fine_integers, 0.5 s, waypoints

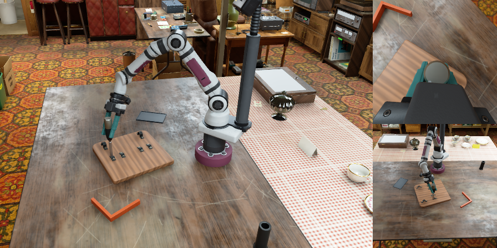R 288 -363 149, 50 -1 -87, 0 -100 0, 32. Camera 1142 506 932, -74 -42 -52, -51 86 3
28802,-36314,14856,30304,-35,8099,3162

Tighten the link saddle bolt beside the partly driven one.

28885,-36285,14376,30380,-61,8134,5
